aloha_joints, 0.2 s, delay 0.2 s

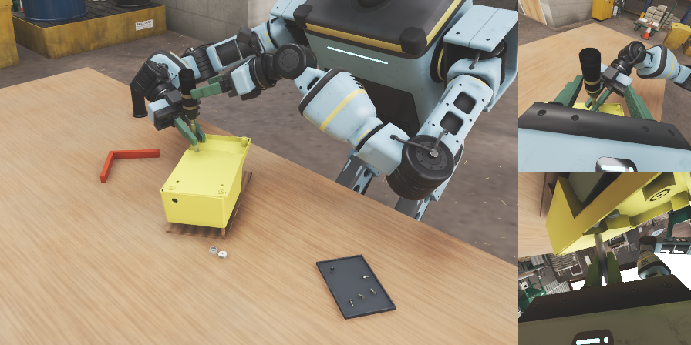R joints 81 49 -45 97 -60 61 -51, 548 -147 154, 9 92 -38, -98 14 11, 11. L joints 99 13 -59 109 -131 56 21, 522 -137 267, 42 -83 -36, -90 -43 -5, 75. Torso joints 335. Base. Camera 1160 668 656, -61 -61 -51, -71 70 0
[1.731, 0.232, -1.022, 1.911, -2.281, 0.975, 0.358, 0.68, 1.418, 0.851, -0.779, 1.696, -1.054, 1.062, -0.891, 0.10, 0.335, 0.000, 0.000, 0.000]

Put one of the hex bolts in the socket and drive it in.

[1.731, 0.232, -1.022, 1.911, -2.281, 0.975, 0.358, 0.68, 1.416, 0.850, -0.778, 1.696, -1.052, 1.059, -0.891, 0.00, 0.335, 0.000, 0.000, 0.000]
